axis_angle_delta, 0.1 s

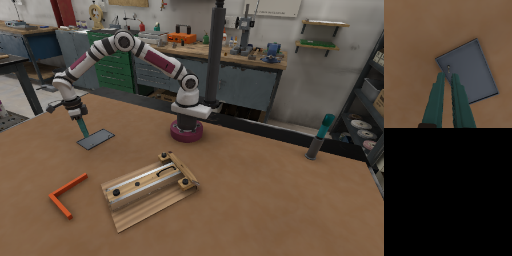R 299 -364 73, -5 7 -100, -70 -72 -2, 10. Camera 785 336 599, -78 -30 -55, -39 92 4

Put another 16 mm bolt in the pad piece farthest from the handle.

position: 0.1 -0.1 -3.3; rotation: -0.39 -0.20 -0.90 7.2
